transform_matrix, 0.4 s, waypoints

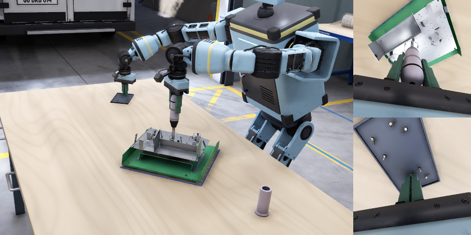R 481 -620 776, -4 -5 -100, 72 -70 0, 2. L 568 141 992, -1 0 -100, 1 -100 0, 36. Base. Camera 1226 1378 1546, -44 -81 -39, -89 45 6
right matrix: 0.698 0.715 -0.045 0.481 0.714 -0.699 -0.046 -0.620 -0.064 0.000 -0.998 0.776; gripper: 0.002
left matrix: 1.000 0.007 -0.013 0.568 0.007 -1.000 -0.001 0.141 -0.013 0.001 -1.000 0.992; gripper: 0.036
base: 0.000 0.000 0.000

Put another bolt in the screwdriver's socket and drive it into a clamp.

right matrix: 0.697 0.716 -0.041 0.479 0.715 -0.698 -0.039 -0.615 -0.057 -0.002 -0.998 0.790; gripper: 0.000
left matrix: 1.000 0.007 -0.016 0.568 0.007 -1.000 0.000 0.141 -0.016 0.000 -1.000 0.985; gripper: 0.000
